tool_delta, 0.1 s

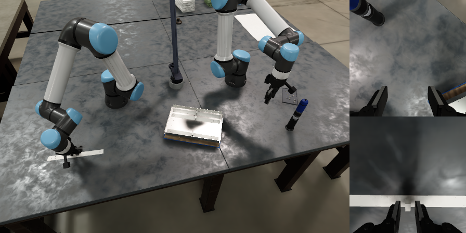R -530 1046 680, -5 94 35, -99 0 -16, 22. L 503 846 896, 0 100 0, -66 -1 -75, 60. Camera 1076, 0 74 67, 100 0 0

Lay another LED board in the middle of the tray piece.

R500500500500500500478 L500500500
